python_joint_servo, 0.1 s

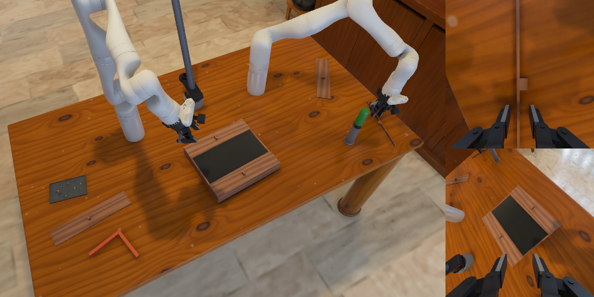R joints 13 7 8 106 -30 67 60, 401 -158 1061, 1 44 -90, 80 -54 -26, 41. L joints -51 58 -13 68 13 56 53, 486 762 788, -1 0 -100, -27 -96 1, 30. Camera 1078 -391 1966, -51 27 -82, 45 89 1
right.servo_j([0.229, 0.126, 0.142, 1.856, -0.517, 1.167, 1.053])
right.gripper.move(0.041)
left.servo_j([-0.899, 1.005, -0.222, 1.186, 0.227, 0.982, 0.919])
left.gripper.move(0.030)

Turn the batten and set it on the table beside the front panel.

left.servo_j([-0.898, 1.007, -0.222, 1.189, 0.228, 0.974, 0.918])
